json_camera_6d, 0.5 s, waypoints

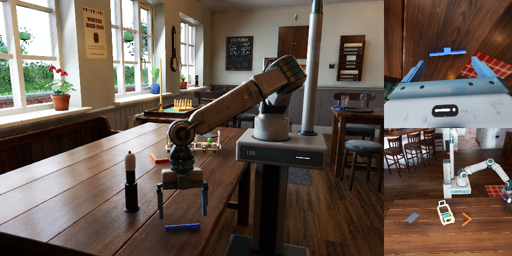R -25 235 812, 2 100 7, 99 -3 15, 110. Base. Camera 444, 0 -98 -19
{"arm": {"position": [-0.025, 0.235, 0.812], "rotation": [-0.150, -0.067, 0.986, 0.989, -0.026, 0.148], "gripper": 0.110}, "base": [0.000, 0.000, 0.000]}

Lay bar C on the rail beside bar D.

{"arm": {"position": [-0.026, 0.228, 0.806], "rotation": [-0.149, 0.015, 0.989, 0.989, -0.023, 0.149], "gripper": 0.028}, "base": [0.000, 0.000, 0.000]}
